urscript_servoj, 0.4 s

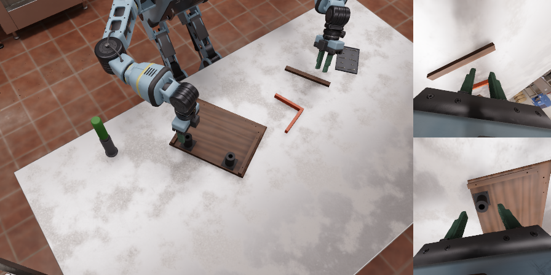R joints 118 48 -82 72 -95 94 -5, 614 -388 871, 0 0 -100, -47 88 0, 68. L joints 104 44 -71 79 86 -64 -68, 671 242 840, 35 -40 -85, 91 -7 40, 30. Torso joints 337. Base. Camera 1158 -704 1961, -39 29 -88, 59 81 1
servoj([2.0605, 0.8407, -1.4269, 1.2551, -1.6554, 1.6459, -0.0828]) # right
rq_move(96) # right
servoj([1.8194, 0.7737, -1.2329, 1.3859, 1.5012, -1.1181, -1.1900]) # left
rq_move(186) # left
set_torso([0.337])
set_base([0.000, 0.000, 0.0000])

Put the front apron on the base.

servoj([1.8564, 0.7224, -1.2790, 1.3782, 1.5061, -1.2724, -1.4086]) # left
rq_move(177) # left
